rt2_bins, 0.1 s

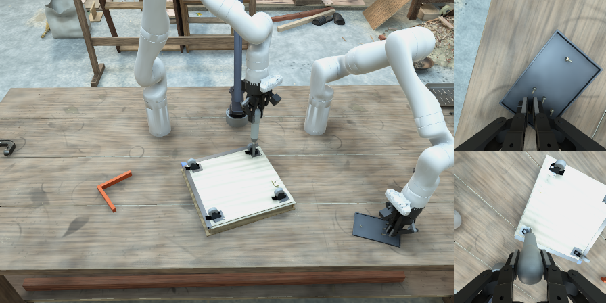R 270 52 1003, 3 2 -100, 68 -73 0, 34. L 599 481 789, 5 -13 -99, -94 -34 0, 8. Camera 1311 -56 1812, -73 1 -69, 1 100 0

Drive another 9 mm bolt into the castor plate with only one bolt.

0 127 128 128 128 128 128 182 128 128 128 128 128 128 228
